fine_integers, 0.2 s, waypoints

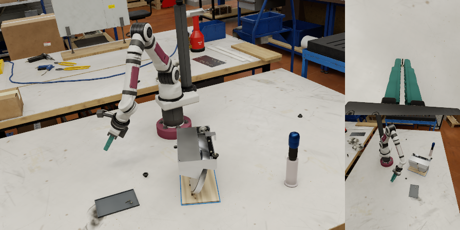R 146 -346 103, -42 -39 -82, -80 58 13, 6. Camera 1382 -471 818, -85 29 -45, 37 92 -10
14646,-34598,10259,12016,-22448,2010,603

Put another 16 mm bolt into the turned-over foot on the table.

15019,-32774,11236,11804,-23979,783,0
